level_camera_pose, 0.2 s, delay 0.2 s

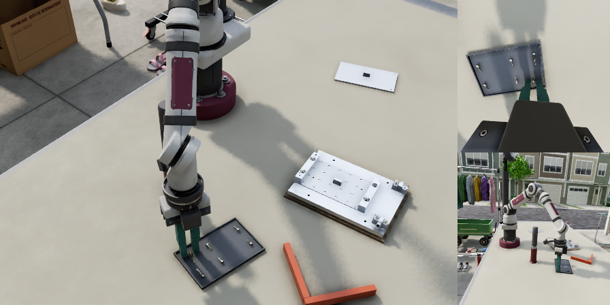R -67 804 583, 2 100 -5, -93 0 -38, 12. Camera 821, 1 69 72, 100 -1 0
R483701396502600495407500462012

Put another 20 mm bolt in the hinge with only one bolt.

R483701396502600495407500462000
